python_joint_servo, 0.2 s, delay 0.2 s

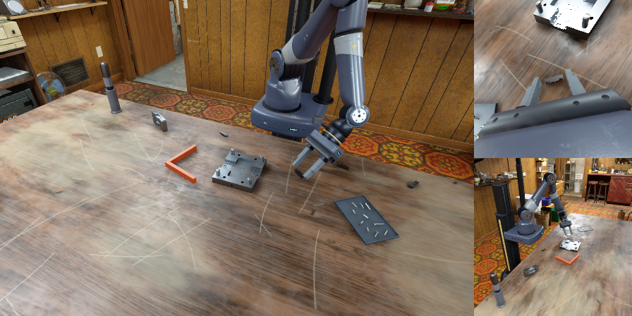R joints -50 47 107 -66 51 146, 416 175 783, 53 -47 -71, -66 -75 0, 50. Torso joints 430. Base. Camera 1108 249 1318, -74 -32 -60, -41 91 2
arm.servo_j([-0.867, 0.819, 1.869, -1.145, 0.888, 2.541])
arm.gripper.move(0.050)
torso.move(0.430)
base.move(0.000, 0.000, 0.000)

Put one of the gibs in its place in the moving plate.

arm.servo_j([-0.867, 0.834, 1.866, -1.153, 0.883, 2.556])
